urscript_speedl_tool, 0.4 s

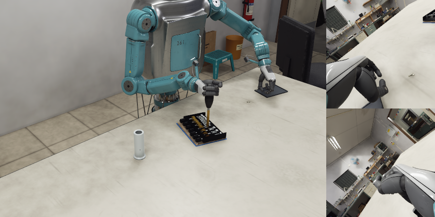R 249 613 1282, 95 -7 -31, -32 -3 -95, 0, tips 36 63 103, 20 34 72, 6 33 71. L 507 781 1590, -14 98 -11, -46 3 89, 3, tips 18 -34 107, 18 -60 108, 6 -43 74. Base. Camera 823, 0 48 88, 100 0 0

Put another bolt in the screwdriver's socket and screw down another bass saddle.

speedl(in_tool([0.000, 0.000, 0.000, 0.00, 0.00, 0.00]), a=5) # right
rq_move(255) # right
set_thumb([0.000, 0.000, 0.000]) # right
set_index([0.000, 0.000, 0.000]) # right
set_middle([-0.001, 0.002, 0.000]) # right
speedl(in_tool([0.110, -0.090, 0.077, -0.12, 0.03, 0.63]), a=5) # left
rq_move(249) # left
set_thumb([0.000, 0.000, 0.000]) # left
set_index([0.000, 0.000, 0.000]) # left
set_middle([0.000, 0.000, 0.000]) # left
set_base([0.000, 0.000, 0.000])
